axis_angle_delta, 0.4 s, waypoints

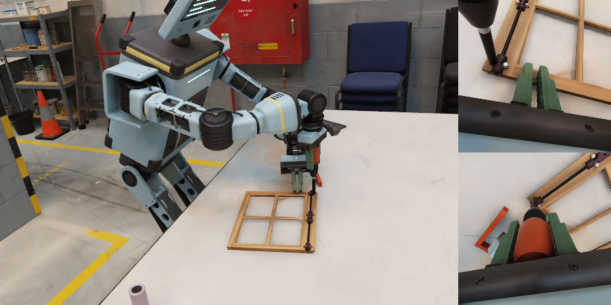R 598 -103 130, 0 0 -100, -20 -98 0, 38. L 540 -106 26, 23 -80 -56, -96 -28 0, 8. Base. Camera 908 -1286 755, -42 81 -42, 91 41 -11

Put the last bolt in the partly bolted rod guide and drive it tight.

right position: 0.0 0.1 0.2; rotation: 0.68 -0.73 0.08 0.2; gripper: 0.0
left position: 0.0 0.1 -0.6; rotation: 0.81 0.59 0.03 0.8; gripper: 0.9
base: 0.0 0.0 0.0
